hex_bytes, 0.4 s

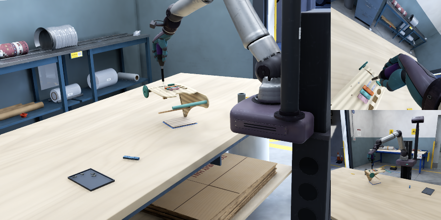R -41 316 1909, 1 100 2, -59 -1 81, 26, tips 15 25 124, 21 66 125, 3 66 125, -12 61 122, -28 62 109. Base. Camera 622, -2 28 96, 100 6 0

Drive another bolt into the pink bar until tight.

73D5737F180081A802E27800800800800800800800800800800800800800800800800800800
